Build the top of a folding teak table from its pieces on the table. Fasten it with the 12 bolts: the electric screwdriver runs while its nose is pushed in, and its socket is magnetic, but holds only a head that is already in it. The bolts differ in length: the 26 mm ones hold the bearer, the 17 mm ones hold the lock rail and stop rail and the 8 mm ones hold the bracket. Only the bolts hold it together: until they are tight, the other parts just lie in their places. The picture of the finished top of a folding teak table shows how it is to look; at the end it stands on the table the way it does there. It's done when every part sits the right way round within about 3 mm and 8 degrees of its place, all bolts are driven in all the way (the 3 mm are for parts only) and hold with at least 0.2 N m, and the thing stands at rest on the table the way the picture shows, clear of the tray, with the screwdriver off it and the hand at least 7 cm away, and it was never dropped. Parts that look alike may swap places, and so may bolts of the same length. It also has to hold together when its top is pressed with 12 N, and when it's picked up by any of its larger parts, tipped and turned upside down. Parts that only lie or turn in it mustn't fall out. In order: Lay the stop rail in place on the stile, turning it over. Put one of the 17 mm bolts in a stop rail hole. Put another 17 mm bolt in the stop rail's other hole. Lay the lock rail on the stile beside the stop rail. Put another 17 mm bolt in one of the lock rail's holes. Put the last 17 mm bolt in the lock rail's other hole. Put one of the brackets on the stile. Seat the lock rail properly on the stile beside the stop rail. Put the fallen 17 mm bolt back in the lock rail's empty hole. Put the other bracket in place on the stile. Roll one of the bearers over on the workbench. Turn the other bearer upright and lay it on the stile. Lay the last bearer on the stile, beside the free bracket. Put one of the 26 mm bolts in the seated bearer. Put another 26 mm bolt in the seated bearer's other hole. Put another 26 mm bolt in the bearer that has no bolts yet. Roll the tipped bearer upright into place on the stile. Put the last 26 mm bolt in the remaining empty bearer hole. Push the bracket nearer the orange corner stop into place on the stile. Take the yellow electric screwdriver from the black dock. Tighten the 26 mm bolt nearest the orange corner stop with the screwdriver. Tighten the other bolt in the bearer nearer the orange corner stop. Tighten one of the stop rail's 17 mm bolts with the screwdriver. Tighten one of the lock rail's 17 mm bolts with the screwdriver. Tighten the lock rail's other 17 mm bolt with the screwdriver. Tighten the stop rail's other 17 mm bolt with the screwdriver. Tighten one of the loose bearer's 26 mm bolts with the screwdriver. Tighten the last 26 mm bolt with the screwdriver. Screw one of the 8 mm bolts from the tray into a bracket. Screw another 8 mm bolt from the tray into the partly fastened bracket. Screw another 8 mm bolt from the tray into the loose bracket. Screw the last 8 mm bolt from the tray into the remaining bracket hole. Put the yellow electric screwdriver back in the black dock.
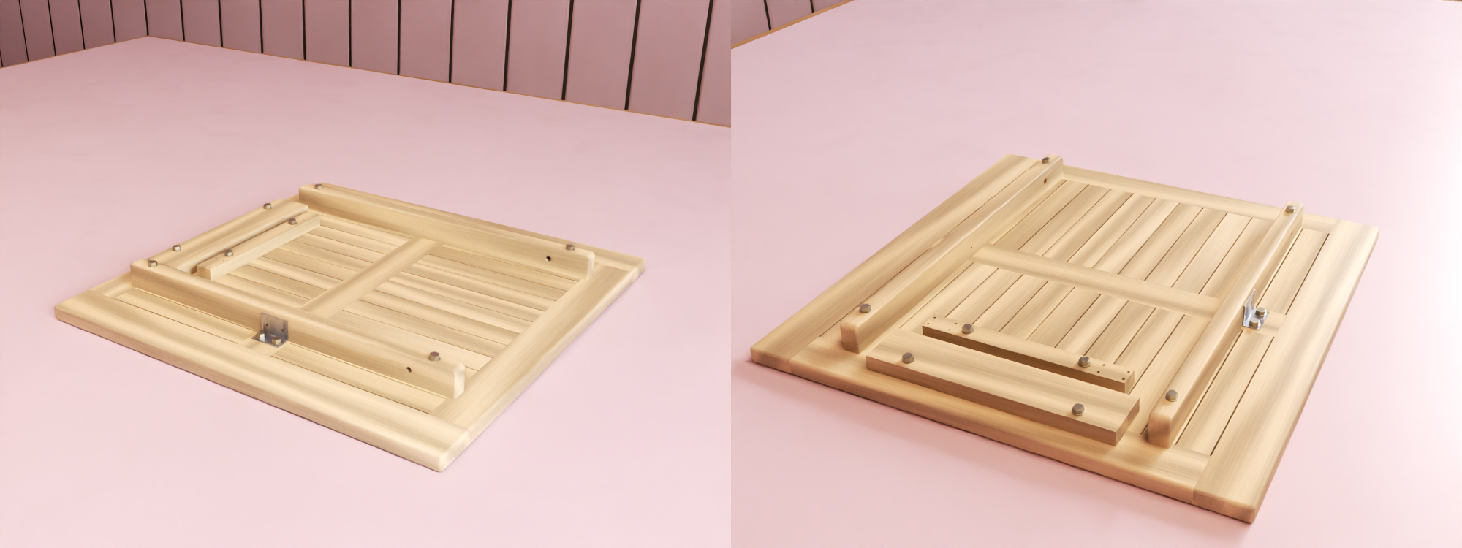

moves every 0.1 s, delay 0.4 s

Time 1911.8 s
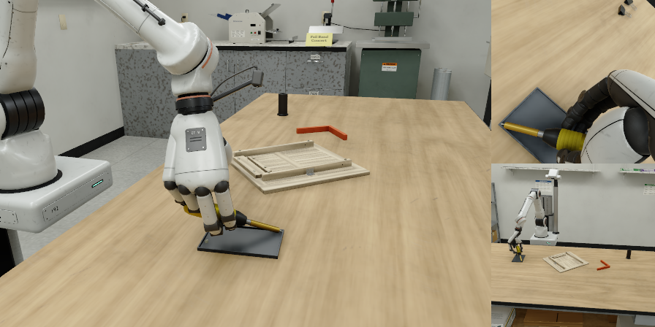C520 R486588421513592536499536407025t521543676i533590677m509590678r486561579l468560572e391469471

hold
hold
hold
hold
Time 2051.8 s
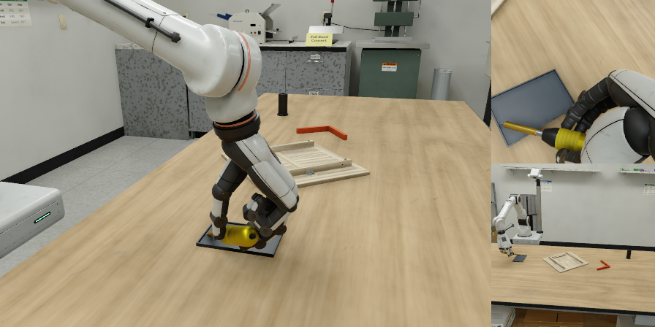C520 R491586401459591504589539523025t522544676i534591678m509588678r485561579l469559572e397481419

R494499499500505500500
R494499499500505500500
R494498499500505500500
R495498499500505500500
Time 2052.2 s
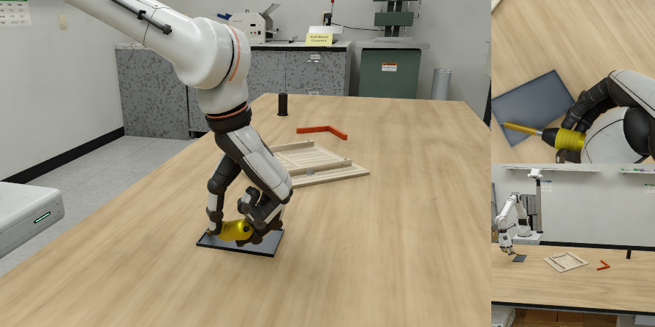C520 R489585402461592503591538518025t522544676i534591678m509588678r485561579l469559572e393478421

R495498499499506500500
R494499499499506500500
R494498499500505500500
R495498499500505500500
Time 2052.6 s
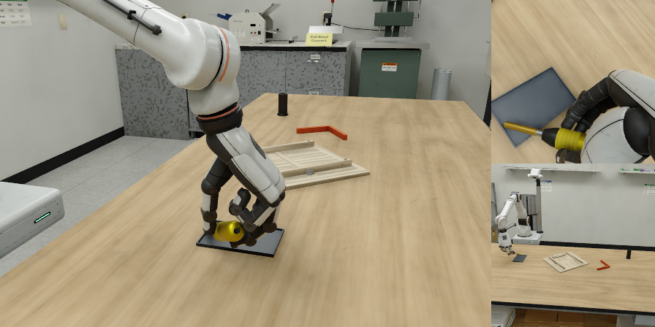C520 R487585402461592507592538510025t522544676i534591678m509588678r485561579l469559572e391476422

R497498500
hold
R499499500500500500500
hold
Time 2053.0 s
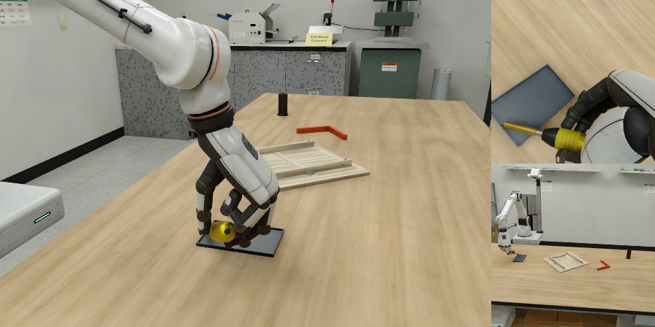C520 R485585402462592510592538502025t522544676i534591678m509588678r485561579l469559572e388475422

hold
hold
hold
hold
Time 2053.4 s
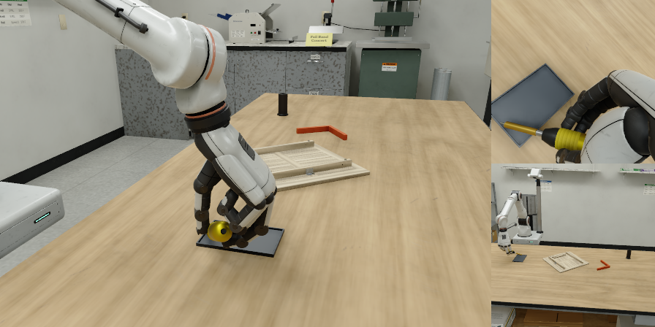C520 R484585402462592511592538500025t522544676i534591678m509588678r485561579l469559572e388474423

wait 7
R499498500
R499498502
R500498504
R501498507
R502498510
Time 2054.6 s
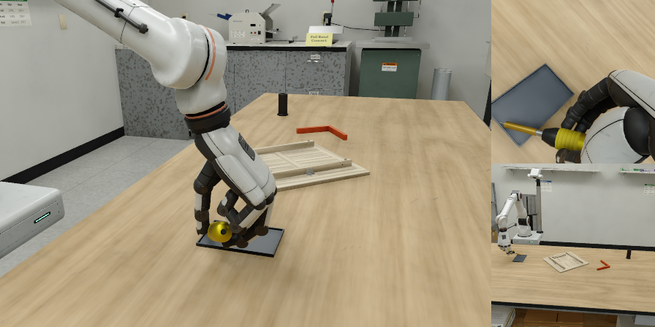C520 R484585402462592511592538500025t522544676i534591678m509588678r485561579l469559572e388474422

R502499511
R502499511
R502498509
R502498509
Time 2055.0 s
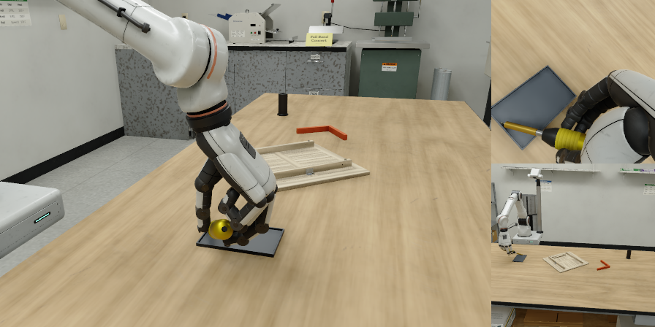C520 R484585403462592511592538500025t522544676i534591678m509588678r485561579l469559572e388474423

R501498506
R500498504
R500498503
hold
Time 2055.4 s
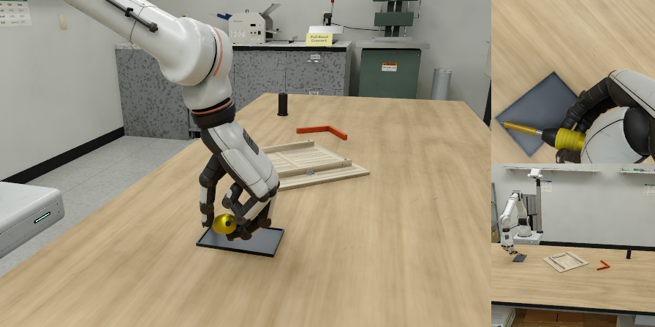C520 R486585408462592511592538500025t522544676i534591678m509588678r485561579l469559572e388474425

R499499501
R498498500
R498498500
hold
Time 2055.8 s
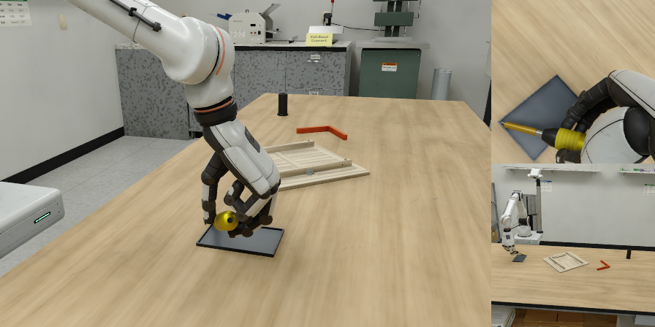C520 R486585410462592511592538500025t522544676i534591678m509588678r485561579l469559572e388474425

hold
hold
hold
hold
hold
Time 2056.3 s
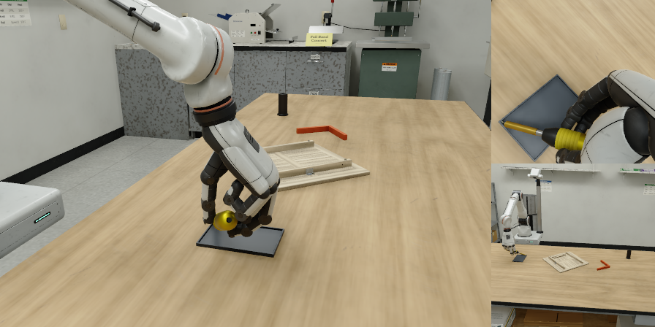C520 R486585410462592511592538500025t522544676i534591678m509588678r485561579l469559572e388474426

hold
hold
hold
hold
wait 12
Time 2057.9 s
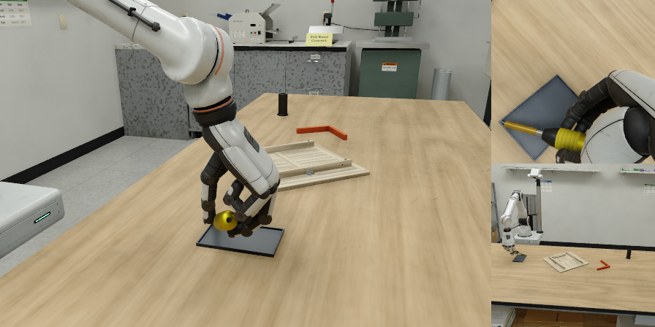C520 R486585410462592511592538500025t522544676i534591678m509588678r485561579l469559572e388474426

hold
hold
hold
hold
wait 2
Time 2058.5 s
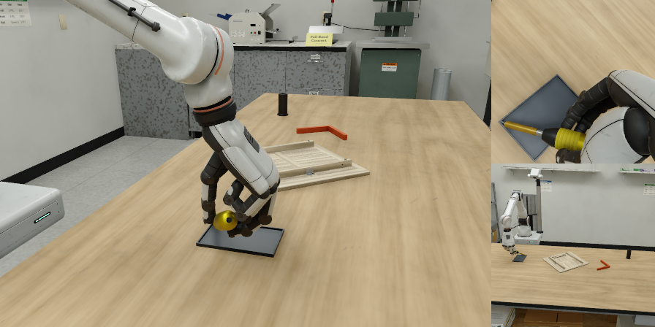C520 R486585410462592511592538500025t522544676i534591678m509588678r485561579l469559572e388474426

hold
hold
hold
hold
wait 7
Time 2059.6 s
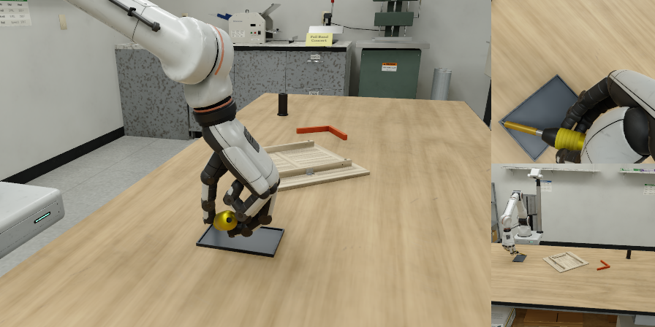C520 R486585410462592511592538500025t522544676i534591678m509588678r485561579l469559572e388474426

hold
hold
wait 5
R499500502
R498500504
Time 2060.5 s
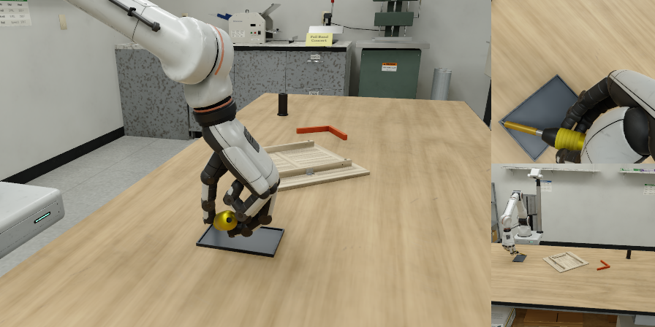C520 R486585410462592511592538500025t522544676i534591678m509588678r485561579l469559572e388474426

R498500504
R498501504
R498501504
R498501505
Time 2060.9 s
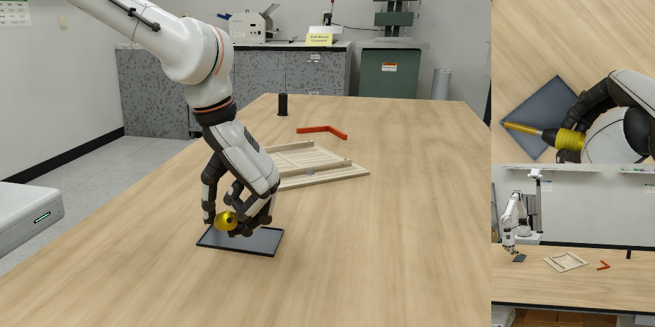C520 R486585411462592511593538500025t522544676i534591678m509588678r485561579l469559572e388474426

hold
R498501504
R497502505
hold
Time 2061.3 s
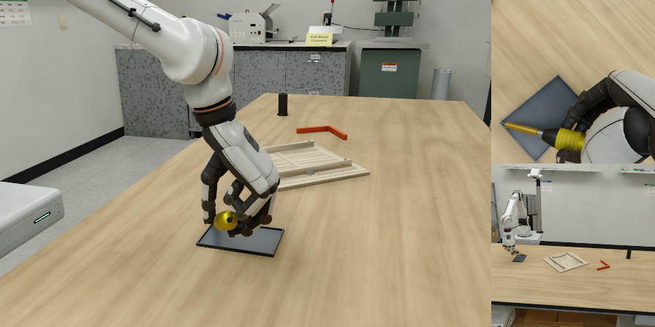C520 R486585411462592510593538499025t521544676i534590678m509588678r485561579l469559572e388474426

R497502504501501500500
R496503503502502500500
R495503503503502501500
R495504503502502501500t504525492
R495504502502502501500
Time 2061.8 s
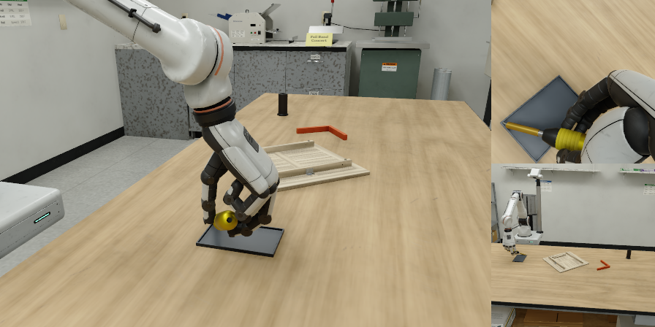C520 R486586412462592510593538499025t521544676i534590678m509588678r485561579l469559572e388474426

R495503502502502501500
R495503502502503500500
R495503503502503500500
R496503503
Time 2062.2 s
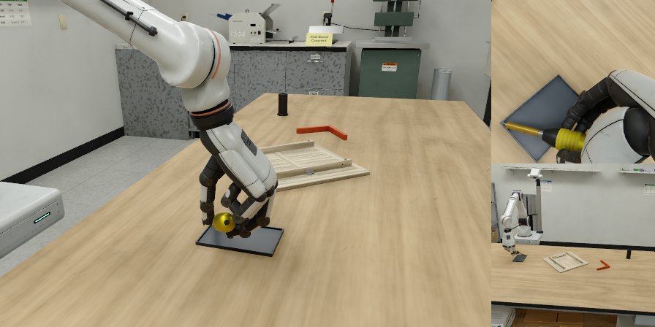C520 R485587412463592514592538497025t521544676i534590678m509588678r485561579l469559572e387474426

R497503504
hold
hold
R498501504
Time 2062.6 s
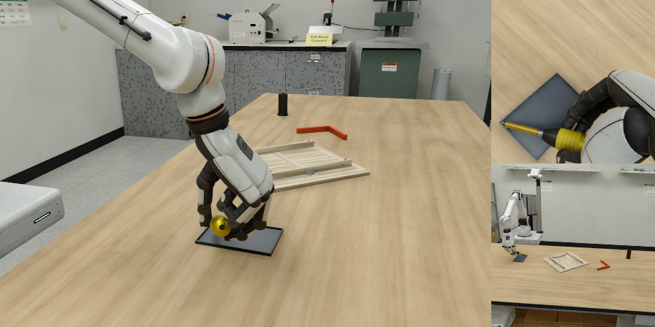C520 R484587412463591518592538494025t521544676i534590678m509589678r485561579l469559572e387473425

Rt504525492
hold
hold
hold
hold
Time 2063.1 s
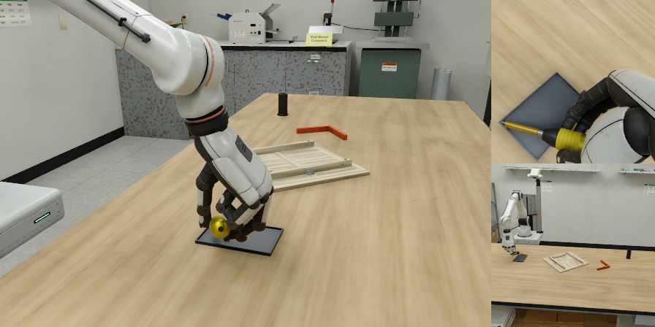C520 R484588412463591518592538494025t521544676i534590678m509589678r485561579l469559572e387473425

hold
hold
Rt505525492
hold
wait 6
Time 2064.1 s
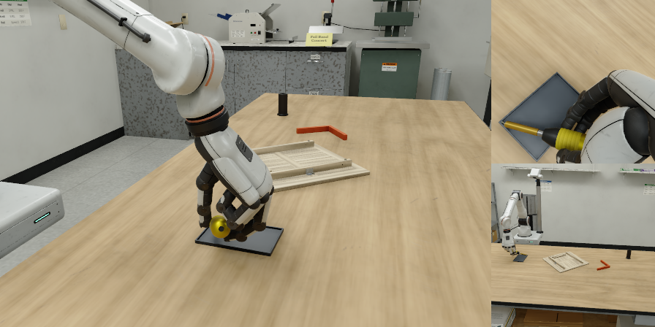C520 R484588412463591518592538494025t521544676i534590678m509589678r485561579l469559572e387473425

hold
Rt502525492
R498500501
R498499499
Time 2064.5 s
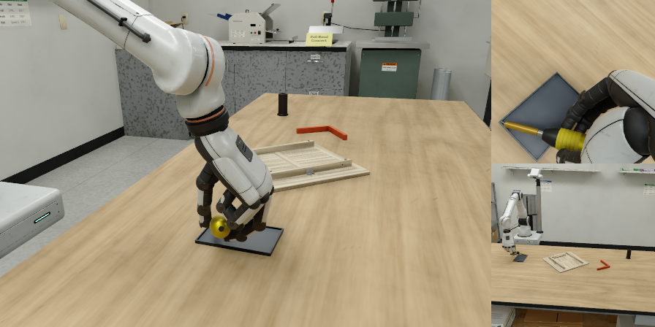C520 R484588412463591518592538494025t521544676i534590678m509589678r485561579l469559572e387473425

R498498497t503525492
R499497496
R500494495
R500491493
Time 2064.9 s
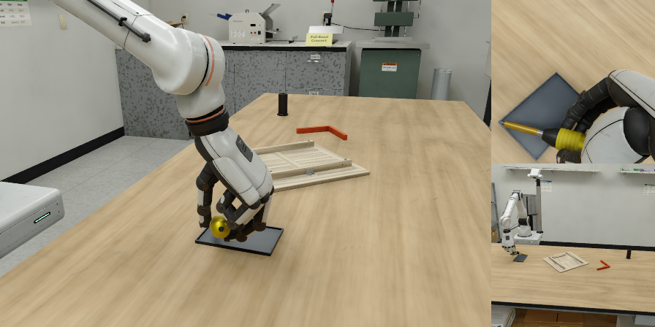C520 R484588411463591518592538494025t521544676i534590678m509589678r485561579l469559572e387473425

R500487493
R500486494
R500491496
hold
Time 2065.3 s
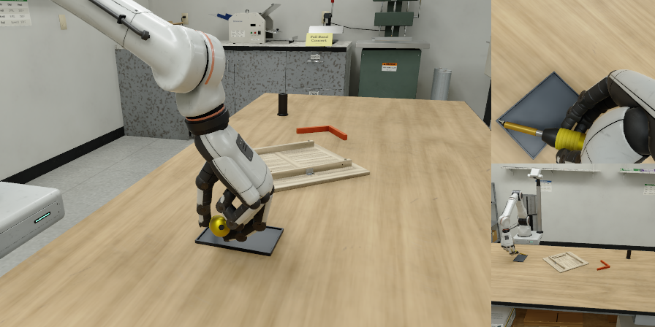C520 R484586410463591519592539495025t521544676i534590678m509589678r485561579l469559572e387474424

hold
hold
hold
hold
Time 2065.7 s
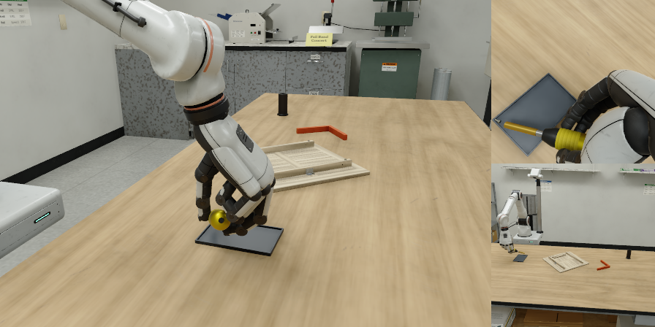C520 R484582407463591518592539494025t521544676i534590678m509589678r485561579l469559572e386473424

hold
R499498500
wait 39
R500498501500499500500
R503499504498496499500
R506500507497494499500
R506500509496493499500
R505500508496494499500
R503500506498496499500
